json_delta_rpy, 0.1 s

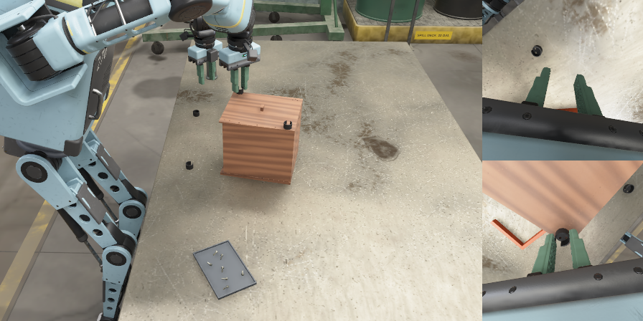R 457 57 210, 0 0 -100, -79 -61 0, 21. L 338 277 121, 0 0 -100, 70 71 0, 36. Base. Camera 491 -1191 881, -2 80 -60, 100 2 0

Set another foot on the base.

{"right": {"position": {"x": 0.5, "y": -0.1, "z": -0.8}, "rotation": {"roll": 0.0, "pitch": 0.0, "yaw": 0.2}, "grip": 0.00}}
